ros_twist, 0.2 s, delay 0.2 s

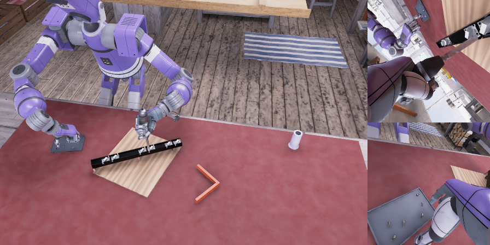R 525 -11 51, 5 -17 -98, -70 69 -15, 50, tips 15 2 124, 15 91 125, 7 43 74, -10 40 66. L 553 365 196, 99 3 -12, -1 98 17, 0, tips 36 -65 102, 19 -36 71, 5 -35 70, -9 -31 65. Base. Camera 1317 710 1082, -70 -15 -70, -21 98 -1

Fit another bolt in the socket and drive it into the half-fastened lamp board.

right_twist: {linear: {x: 0.000, y: 0.000, z: 0.000}, angular: {x: 0.00, y: 0.00, z: 0.00}}
right_gripper: {position: 0.050}
right_thumb: {thumb_x: 0.000, thumb_y: 0.000, thumb_z: 0.000}
right_index: {index_x: 0.000, index_y: 0.000, index_z: 0.000}
right_middle: {middle_x: 0.000, middle_y: 0.000, middle_z: 0.000}
right_ring: {ring_x: 0.000, ring_y: 0.000, ring_z: 0.000}
left_twist: {linear: {x: 0.001, y: 0.001, z: -0.016}, angular: {x: 0.00, y: 0.00, z: 0.00}}
left_gripper: {position: 0.000}
left_thumb: {thumb_x: 0.000, thumb_y: 0.000, thumb_z: 0.000}
left_index: {index_x: 0.000, index_y: 0.000, index_z: 0.000}
left_middle: {middle_x: 0.000, middle_y: 0.000, middle_z: 0.000}
left_ring: {ring_x: 0.000, ring_y: 0.000, ring_z: 0.000}
cmd_vel: {linear: {x: 0.000, y: 0.000}, angular: {z: 0.00}}
